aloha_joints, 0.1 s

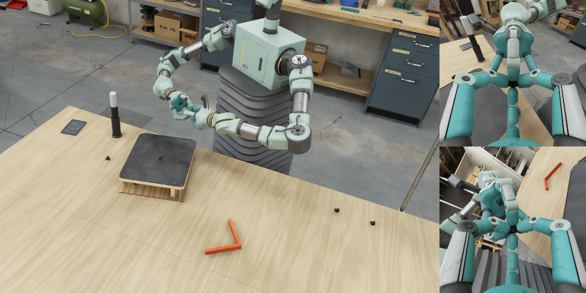R joints 43 43 -60 109 -56 41 -88, 428 5 229, 0 100 -6, 1 -6 -100, 13, tips 0 -13 132, 14 8 133, -13 7 133. L joints 69 48 -87 115 -64 29 -125, 429 0 227, 1 -94 -35, -87 -18 46, 17, tips 0 17 132, 14 -7 132, -15 -8 132. Torso joints 374. Base. Camera 1262 1143 1162, -52 -59 -61, -79 61 8
[1.209, 0.829, -1.517, 2.010, -1.114, 0.515, -2.178, 0.12, 0.000, 0.017, 0.132, 0.014, -0.007, 0.132, -0.015, -0.008, 0.132, 0.746, 0.744, -1.049, 1.894, -0.981, 0.721, -1.538, 0.09, 0.000, -0.013, 0.132, 0.014, 0.008, 0.133, -0.013, 0.007, 0.133, 0.374, 0.000, 0.000, 0.000]

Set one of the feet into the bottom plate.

[1.208, 0.828, -1.516, 2.009, -1.114, 0.514, -2.179, 0.01, 0.000, 0.014, 0.130, 0.007, -0.006, 0.129, -0.007, -0.004, 0.127, 0.746, 0.744, -1.049, 1.894, -0.980, 0.720, -1.538, 0.00, 0.000, -0.010, 0.130, 0.004, 0.004, 0.127, -0.003, 0.004, 0.127, 0.374, 0.000, 0.000, 0.000]
